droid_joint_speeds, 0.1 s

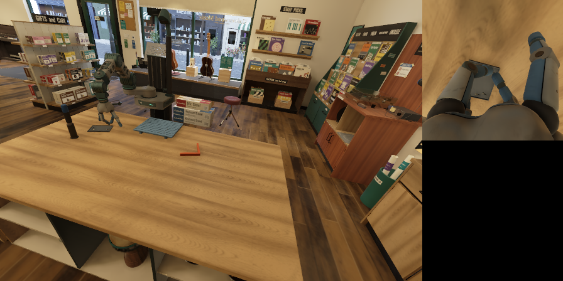R joints 46 -60 41 83 -5 59 24, 599 2 71, -6 3 -100, 99 -11 -7, 3, tips 0 -11 156, 98 0 156, 0 11 156, -97 0 156. Torso joints 539. Base. Camera 1581 959 695, -84 -16 -51, -24 96 10

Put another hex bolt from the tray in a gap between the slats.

[-0.22, -0.22, -0.03, 0.06, 0.00, -0.02, -0.47, 1.00, 0.000, 0.000, 0.000, 0.000, 0.000, 0.000, 0.000, 0.000, 0.000, 0.000, 0.000, 0.000, 0.000, 0.000, 0.000, 0.00]
